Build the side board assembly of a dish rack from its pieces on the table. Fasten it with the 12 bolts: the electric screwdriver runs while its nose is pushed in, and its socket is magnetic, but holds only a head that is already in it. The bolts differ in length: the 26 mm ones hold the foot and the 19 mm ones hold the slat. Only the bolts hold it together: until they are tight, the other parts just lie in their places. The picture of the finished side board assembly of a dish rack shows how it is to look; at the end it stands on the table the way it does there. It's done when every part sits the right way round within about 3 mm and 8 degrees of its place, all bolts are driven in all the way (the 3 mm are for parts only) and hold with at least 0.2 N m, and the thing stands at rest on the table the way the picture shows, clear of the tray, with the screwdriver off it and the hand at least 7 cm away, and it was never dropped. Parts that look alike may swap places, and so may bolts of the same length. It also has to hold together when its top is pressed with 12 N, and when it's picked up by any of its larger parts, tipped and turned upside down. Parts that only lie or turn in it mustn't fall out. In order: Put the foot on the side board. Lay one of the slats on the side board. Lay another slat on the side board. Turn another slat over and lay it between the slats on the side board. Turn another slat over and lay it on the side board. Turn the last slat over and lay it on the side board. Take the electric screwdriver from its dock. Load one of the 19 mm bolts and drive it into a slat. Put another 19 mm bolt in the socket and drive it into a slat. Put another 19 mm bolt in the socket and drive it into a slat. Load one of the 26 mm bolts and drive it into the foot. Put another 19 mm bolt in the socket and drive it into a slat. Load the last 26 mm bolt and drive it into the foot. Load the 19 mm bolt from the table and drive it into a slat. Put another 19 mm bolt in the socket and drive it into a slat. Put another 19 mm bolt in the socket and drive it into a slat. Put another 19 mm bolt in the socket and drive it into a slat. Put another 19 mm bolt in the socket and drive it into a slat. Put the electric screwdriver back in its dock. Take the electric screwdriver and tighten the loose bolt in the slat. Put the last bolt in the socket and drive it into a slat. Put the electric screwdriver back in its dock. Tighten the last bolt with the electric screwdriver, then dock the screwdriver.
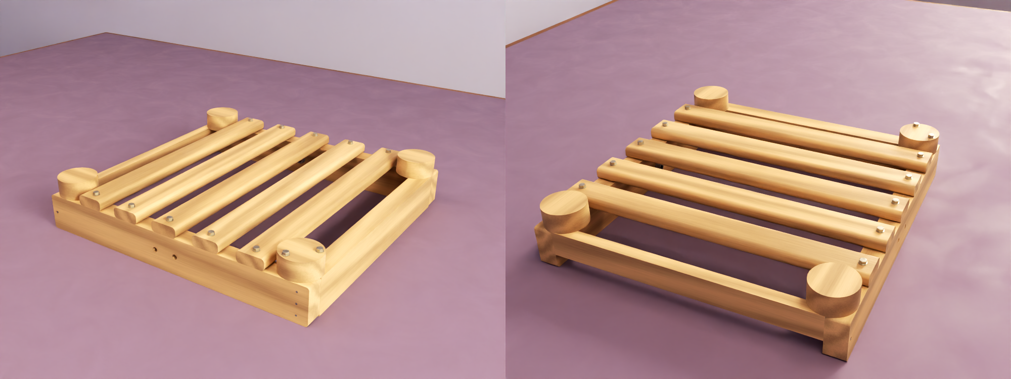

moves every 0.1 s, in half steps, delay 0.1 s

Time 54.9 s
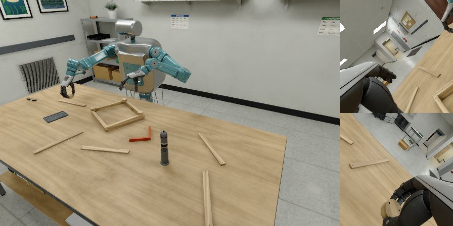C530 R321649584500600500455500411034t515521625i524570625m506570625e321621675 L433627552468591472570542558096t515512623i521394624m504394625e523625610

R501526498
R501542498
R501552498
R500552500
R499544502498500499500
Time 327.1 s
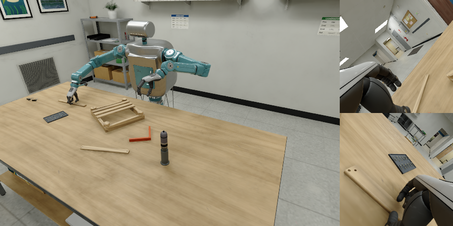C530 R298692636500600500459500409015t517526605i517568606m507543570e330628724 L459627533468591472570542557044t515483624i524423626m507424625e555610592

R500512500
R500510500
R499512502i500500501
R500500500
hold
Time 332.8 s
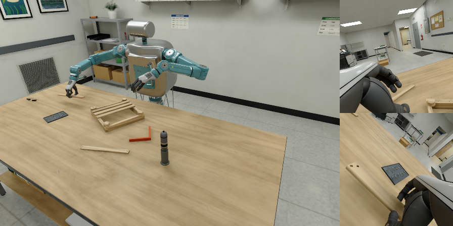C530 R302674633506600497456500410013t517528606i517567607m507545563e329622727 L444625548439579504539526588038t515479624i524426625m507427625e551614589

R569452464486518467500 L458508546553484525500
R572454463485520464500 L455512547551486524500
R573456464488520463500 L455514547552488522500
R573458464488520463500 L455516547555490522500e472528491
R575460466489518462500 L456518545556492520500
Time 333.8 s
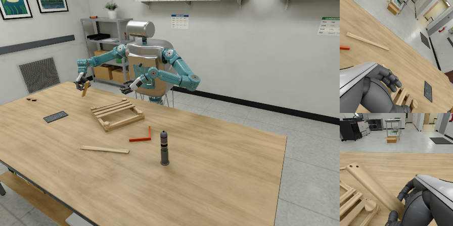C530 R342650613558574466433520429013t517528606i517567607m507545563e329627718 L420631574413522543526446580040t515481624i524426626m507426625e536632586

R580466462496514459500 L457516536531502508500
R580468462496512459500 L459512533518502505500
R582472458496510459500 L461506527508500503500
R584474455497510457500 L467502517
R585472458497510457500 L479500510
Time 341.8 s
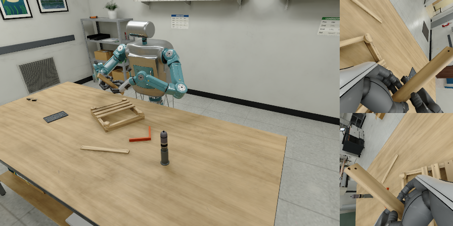C530 R397630585586500449463570439013t517528606i517566607m507545563e345650685 L398634590411502546532431565025t515474624i524434625m507433625e515646586

Lt500492499i500503500
hold
Rt501507498
hold
hold
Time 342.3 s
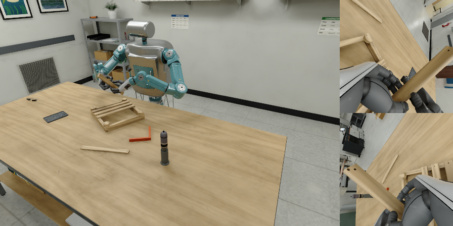C530 R397630585586500449464570439013t517528606i517566607m507545563e345650685 L398634590411502546532431565025t515474624i524434626m507433625e515646586

hold
Lt501492498
hold
Li499504499
hold
hold
hold
hold
hold
hold
hold
hold
hold
Lm499503499
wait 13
Lt500492498
hold
hold
hold
hold
hold
hold
hold
hold
hold
Rt501504499i501496498
Rt500501500i500499500
Rt500499500i500501500
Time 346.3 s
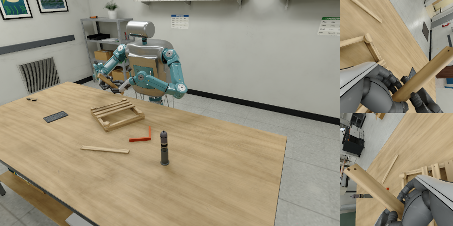C530 R397630585586500449464570439013t517527607i517567607m507545563e345650685 L398634590411502546532431565025t515473624i524434625m506433625e515646586

Rt500498500i500501500 Lt500493499
Rt500497500i500502500
Rt500497501i500502500
Rt499495500i499505500m500499504 L500500500t501492498
Ri499503500m500498507
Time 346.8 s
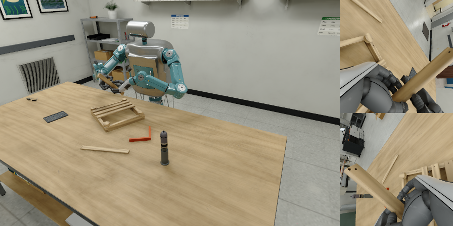C530 R397629585586500449463570439019t517524607i517570607m507545563e345650685 L398634590411502546532431565025t514474624i523434625m506433625e515646586

Rt500498499m500498507
Rm500500506
Rt500497500i500504500m500501504
Rm500501503
hold
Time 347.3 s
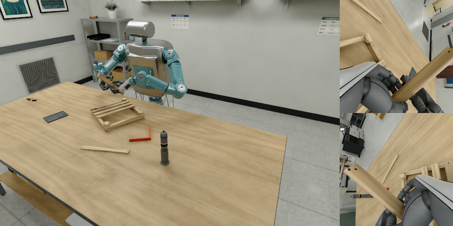C530 R397630585586500449463570439025t516519606i516574608m507544573e345650685 L398634590411502546532431565025t514473624i523434625m506433625e515646586

hold
R496500502t500499500
R490500505
R478500512
R466500519 L501500498
R455498525498500503500 L504500498
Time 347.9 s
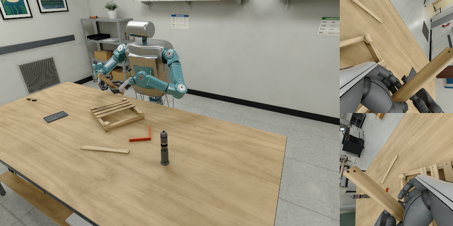C530 R394630586586500449463570439028t516517607i517576608m507544574e344649687 L398634590411502546532431565025t514473624i523434625m506433625e515646586

R446494532496500509500 L510498495t502493499
R440492533496500521500 L514496493496500499500
R438488529493502533500 L517492489488504500500
R437482523489502543500 L517488489479508499500
R436480521488500552500 L511482490469512496500t501493498
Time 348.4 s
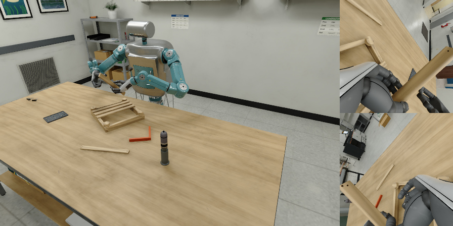C530 R380628594585511448453562437028t516517607i517576608m507544574e337644697 L400634588412504547533433567025t515474624i523434625m506433625e518644586

R436480521486498558500 L505478492460514495500
R436484521488498559500 L503478492456516495500
R438486522488496559500 L501482491456518495500
R440486523491492558500 L500488488457518493500t500493499
R438488522492490559500 L500494486456520490500
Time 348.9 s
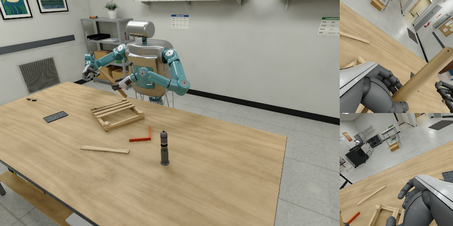C530 R363625600571546446432523431028t516517607i517576608m507544574e331633706 L402630586419525553541458581025t515474624i523434625m506433625e519637581

R436492521492490559500 L500504486458524487500
R436498521493488558500 L500512486459524485500e494464484
R436500521496486557500 L499516487461526486500
R437500519499484557500 L499518490462528485500
R441502521500482558500 L498520492464530486500
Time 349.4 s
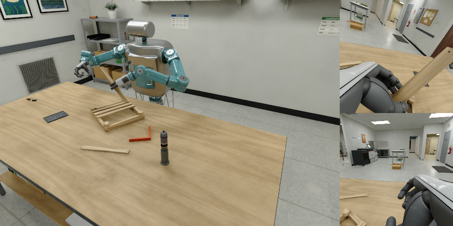C530 R345624606543574448438482423028t516517607i517576608m507544574e328624715 L403632582435554554555485582025t514474624i523434625m506433625e517628577

R441504524503482557500 L497520493464532486500
R441504524503482557500 L497520493465534487500
R445504522505480554500 L499522494467536488500
R453508517507482548500 L499522494469536489500
R462508514506486538500 L500522493470536487500
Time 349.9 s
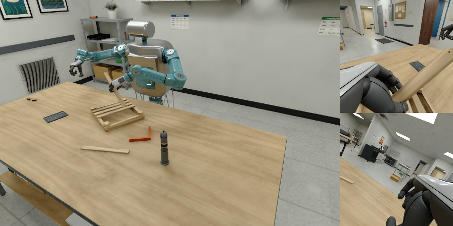C530 R328626612508589455468460414028t516517607i517576608m507544574e327617723 L403639580459577548577501564025t514474624i523434625m506433625e512624575

R475504510504490527500 L498520492470538487500
R484502506502494516500 L497522493471540490500
L499524494474542492500
R498500499502500501500 L500526493476542494500
L500524493477544495500
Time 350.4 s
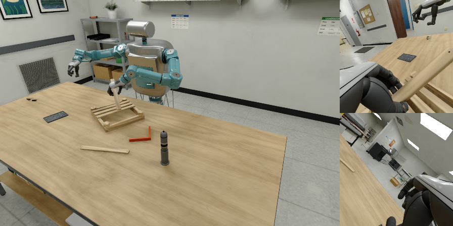C530 R321627614492590458484457411028t516517607i517576608m507544574e327615725 L404646578482592536595506532025t514474624i523434625m506433625e505621574

R500500500 L501524496478544493500
L499524497480544494500t501492498
L499524494481546497500
L500526493481548500500
L502526494484548502500
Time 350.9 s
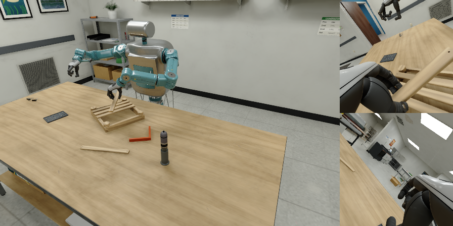C530 R321627614492591459484458411028t516517607i517576608m507544574e327615725 L404652576499598521599503490025t515473624i523434625m506433625e497621574

L502526494487548501500
L500526493489548502500t501493499
L500526493490548505500
L503528492491548506500
L503528492493548507500e470500506
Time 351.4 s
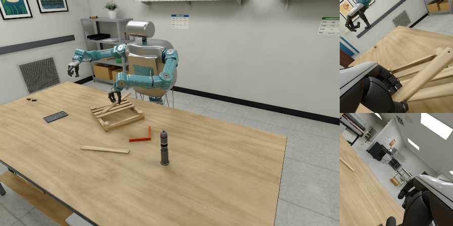C530 R321627614492591459484458411028t516517607i517576608m507544574e327615725 L405660574503600509586502448025t515474624i523434625m506433625e489623575

L503530492495544508500
L503534492496536509500
L503538492497528508500
L502538494498518503500
L499532497499510502500
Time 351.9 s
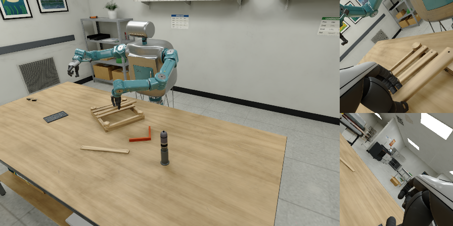C530 R321627614492591459484458411028t516517607i517576608m507544574e327615725 L406668571498600505561505421025t515474625i523434625m506433625e482625578

L500524500
L500514500
L500506500
hold
hold
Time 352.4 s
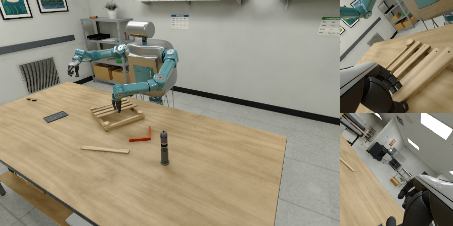C530 R321627614492591459484458411028t516517607i517576608m507544574e327615725 L405674571497600504557505418025t515474625i523434625m506433625e480627579

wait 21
L503502499
L505506496i500505499
L505512496m500502500
L504516498
L503518499
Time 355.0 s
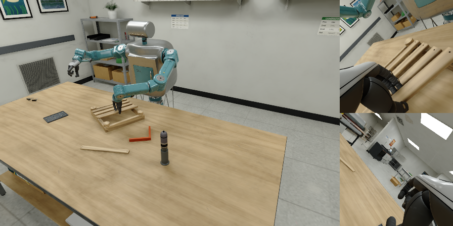C530 R321627614492591459484458411028t516517607i517576608m507544574e327615725 L406676571497600504558505418025t515474625i524434625m506433625e481627579

L500516500i499504499m500503499
L500512500
L500508500
L500506500
L500506500
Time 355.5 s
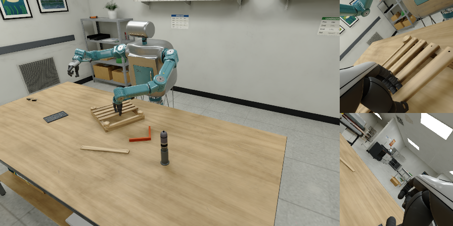C530 R321627614492591459484458411028t516517607i517576608m507544574e327615725 L407679570497600504558505418025t515474625i524434625m506433625e481629580

L500506500
hold
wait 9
Lt502492498
hold
hold
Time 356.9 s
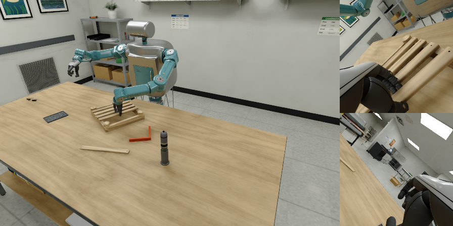C530 R321627614492591459484458411028t516517607i517576608m507544574e327615725 L406680570497600504558505418025t515474625i524434625m506433625e480629580

Lt501492498
hold
hold
Lm500502500
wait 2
Lm500502499
hold
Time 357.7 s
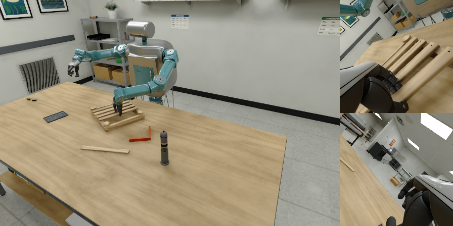C530 R321627614492591459484458411028t516517607i517576608m507544574e327615725 L406680570497600504558506418025t515474624i524434625m506433626e480629580

hold
hold
L501502503
hold
L499502502m500504499
L498502503
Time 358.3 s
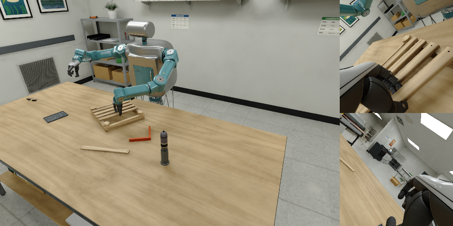C530 R321627614492591459484458411028t516517607i517576608m507544574e327615725 L406680571497600504558505418022t515472624i524435625m506434625e481629580

Lm500503499
hold
Lt500494499i500503499
L501502498
L502502497
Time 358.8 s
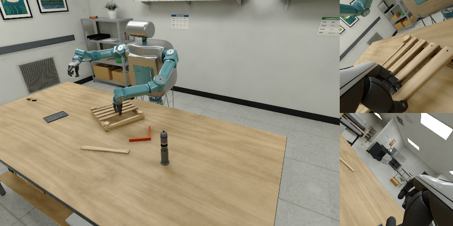C530 R321627614492591459484458411028t516517607i517576608m507544574e327615725 L406680571497600504558505418020t516471624i524436625m506436624e480629580

L502500497m500502500
L502500497
Lm500503499
Lt500494499i500504500
hold
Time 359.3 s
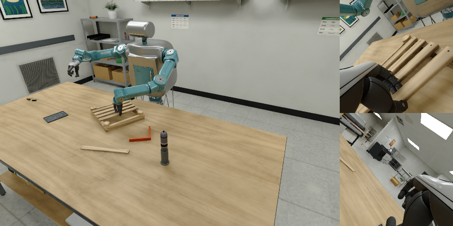C530 R321627614492591459484458411028t516517607i517576608m507544574e327615725 L407680570497600504558505418020t515471624i524436625m507436625e480629580

Li499504499
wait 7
Lt500493498
hold
hold
hold
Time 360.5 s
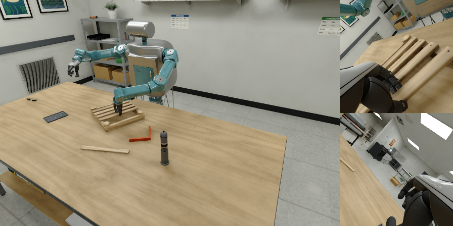C530 R321627614492591459484458411028t516517607i517576608m507544574e327615725 L407680570497600504558505418020t515471624i523436625m507436625e480629580

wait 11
Lt500497500i500502500m500502500
Lt500499500i500501500m500501500
L500498500t500501500i500499500m500499500
L500496500t500501500i500498500m500498500
L500492500t500502500i500497500m500497500
L500486500t500503500i500497500m500497500
L500480500t500504500i500497500m500497500
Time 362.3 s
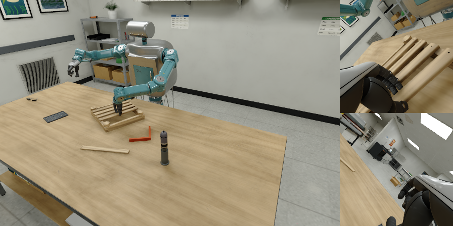C530 R321627614492591459484458411028t516517607i517576608m507544574e327615725 L407679570497600504558505418025t515473624i524433626m507433625e481629580

L501474498i500497500m500497500
L500468507t500504500i500496500m500496500e507484493
L493466522t500507500i500493500m500493500
L489468536
L484476547
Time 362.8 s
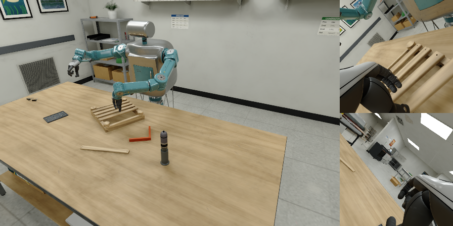C530 R321627614492591459484458411028t516517607i517576608m507544574e327615725 L406671573497600504558505418039t515480624i524426626m507426625e482626578

L485482548
L489490538
L493494522
L496498509
hold
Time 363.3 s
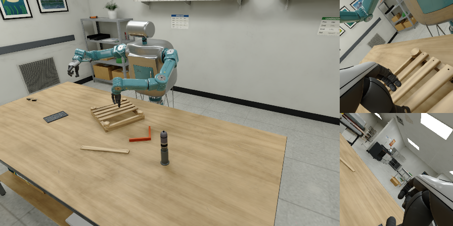C530 R321627614492591459484458411028t516517607i517576608m507544574e327615725 L403667582497600504558505418044t515483624i524424626m507424625e483627578

hold
hold
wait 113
R494504506500502500500 L506494494500494500500
R484508513501504498500i500501500 L514486490499488502500
R470516524503510495500 L525476480497476505500
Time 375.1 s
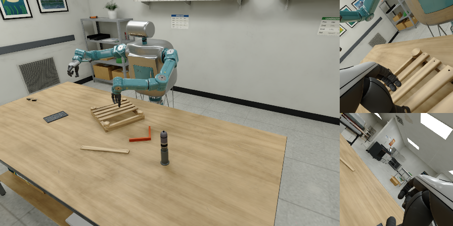C530 R320628615492591459483458411028t516517607i517576608m507544574e327615725 L404666582497600504560505420044t515483624i524424626m507424625e483627578

R455524535507514493500t500499500 L536466471496466507500e576490483
R443528544508516491500 L549454458495456508500
R433532552509520489500 L559446450495448511500
R431536555511522490500 L564444449495446511500
R429538557511522490500 L566448450497446512500
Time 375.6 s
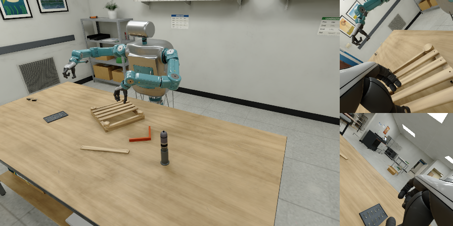C530 R306635626494594466467466412029t516516607i517577608m507544574e329609734 L415655572489599496585508448044t515483624i524424626m507424625e504624574

R431540555510522492500 L566450447497446515500
R432540553510522492500 L565450445497446515500
R432544553512522493500 L566452443499446516500
R431548555512524493500 L567456441501446517500e585472527
R431548555512524493500 L568458440502446518500
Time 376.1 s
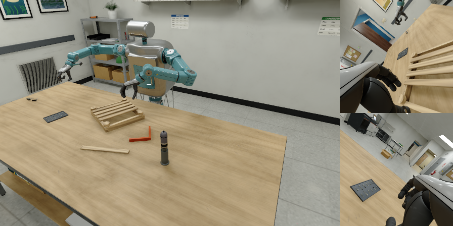C530 R288646641495597476448477418029t516516607i517577608m507544574e330603739 L432642557479597486598520494044t515483624i524424626m507424625e530619578

R431550555512522493500 L568458440502446518500
R429552554510522495500 L567462441503448521500
R429554554510524495500 L567466441503448521500
R433556552512524496500 L565470445504452519500
R434556550512524496500 L558472452505460518500
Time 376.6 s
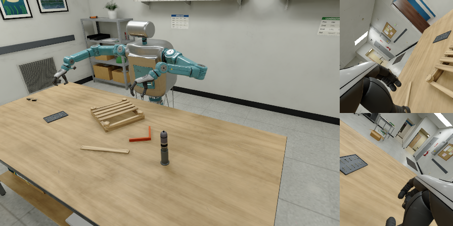C530 R269660656498599486430488429029t516516607i517577608m507544574e330606738 L450631540471593477584537541044t515483624i524424626m507424625e548612587

R436554551512522496500 L544478462503470514500
R434552553514522497500 L528488475502480508500
R440550547511522498500e493530467 L515494488501488506500
R452544538510520499500
R464532526507514500500
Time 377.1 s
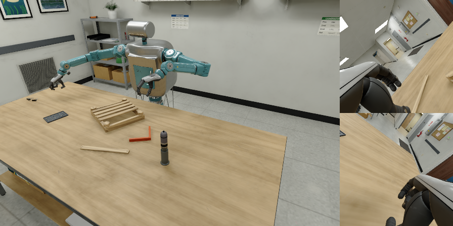C530 R253674669500600497417498444029t516516607i517577608m507544574e328616730 L459627533467590473569543558044t515483624i524424626m507424625e555609592

R478522519504508501500
R489510510503504502500
L500500500
hold
hold
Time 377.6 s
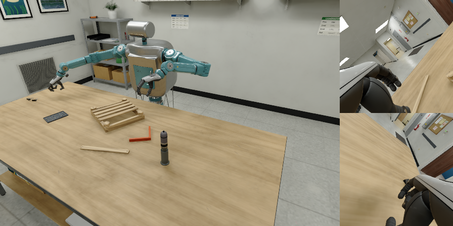C530 R249678673500600500414500449029t516516607i517577608m507544574e328619726 L459627533467590472569543558044t515483624i524424626m507424625e555609592

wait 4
B500500501
B501504508
B502512522
B504521538
B505528551
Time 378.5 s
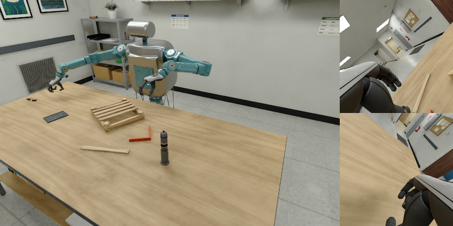C530 R251678665500600500416500446029t516516607i517577608m507544574e329619721 L465627532468590471568543560044t515483624i524424626m507424625e560609593

B505533560
B505536565
B506537568
B506536566
B505533561
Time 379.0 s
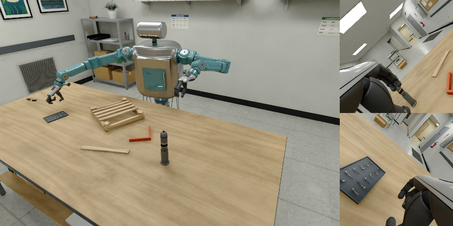C530 R280678606500600500431500428029t516516607i517577608m507544574e342619678 L519627526475590465552543574044t515483624i524424626m507424625e596609608

B504527552
B503521539
B502513524
B502505511
B503504510
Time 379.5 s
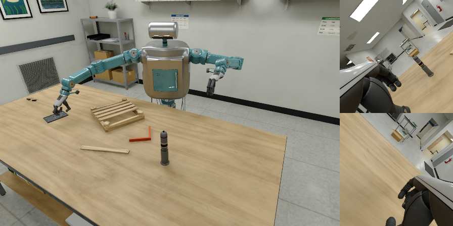C530 R310678566499600500445500417029t516516607i517577608m507544574e358619648 L560627530482590461538543582044t515483624i524424626m507424625e621609624

B507509521
B512516537
B517523551
R501500498 B520528561
B521530567
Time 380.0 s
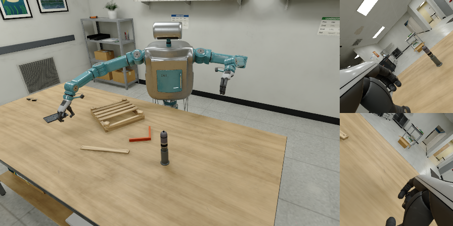C530 R330678541500600500454500411029t516516607i517577608m507544574e369619628 L582627533487590459529543586044t515483624i524424626m507424625e633609633

B521531569
B521530566
B519527559
B516522550
B511516537
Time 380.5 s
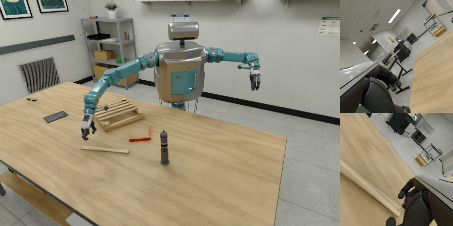C530 R386678493499600500478500402029t516516607i517577608m507544574e402619587 L632627548497590457506543590044t515483624i524424626m507424625e656609658

B507509522
hold
hold
hold
hold
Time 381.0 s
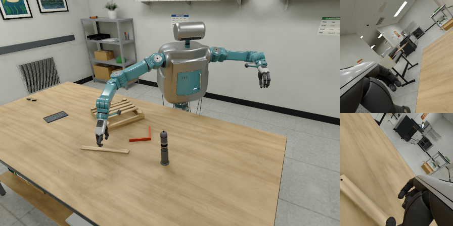C530 R405678481499600500485500401029t516516607i517577608m507544574e414619576 L646627555500590457500543590044t515483624i524424626m507424625e661609667

hold
hold
hold
hold
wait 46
R502504501
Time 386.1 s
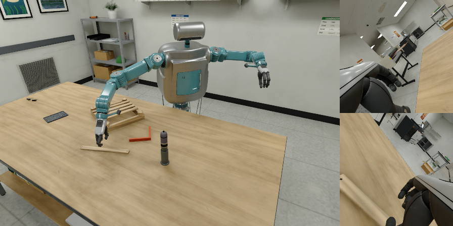C530 R404678481499600500485500401029t516516607i517577608m507544574e413619576 L646627555500590457500543590044t515483624i524424626m507424625e661609667

R504508501
R510518499500502500500
R516530501
R518536502500502500500
R515538503500502500500
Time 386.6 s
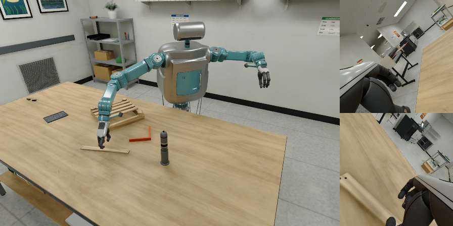C530 R407683482500600500484500401029t516516607i517577608m507544574e414620576 L646627555500590457500543590044t515483624i524424626m507424625e661609667

R512532500
R506522499500502500500
R500512500
hold
R502502501
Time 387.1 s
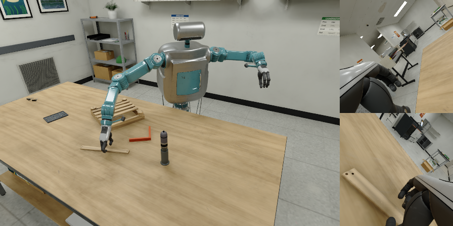C530 R409689482500600500483500401029t516516607i517577608m507544574e416623576 L646627555500590457500543590044t515483624i524424626m507424625e661609667

hold
R500500500
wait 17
Rt500501500
R500504500501500498500t500503499i500497499
R500508500t500506499i500494499m500500497
R500510500t501508498i501492498
